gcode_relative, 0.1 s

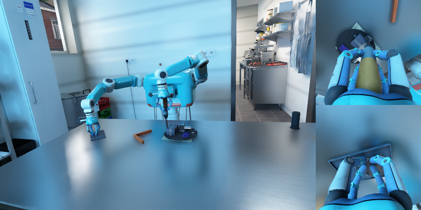R 614 -403 16, 0 5 -100, -93 38 2, 15, tips 0 -15 123, 14 0 123, 0 14 123, -15 0 123. L 531 102 172, 1 4 -100, 0 -100 -4, 27, tips 0 22 122, 20 0 122, 0 -18 122, -19 0 122. Base. Camera 1597 447 483, -91 -33 -24, -32 94 -9

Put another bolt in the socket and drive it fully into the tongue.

T1 G91 G1 X0.0 Y0.0 Z0.0 A0.0 B0.0 C0.0 S16.0
T1 M100 (index) 1.3 0.0 0.8
T2 G91 G1 X-0.4 Y0.1 Z1.7 A0.0 B0.0 C0.0 S12.3
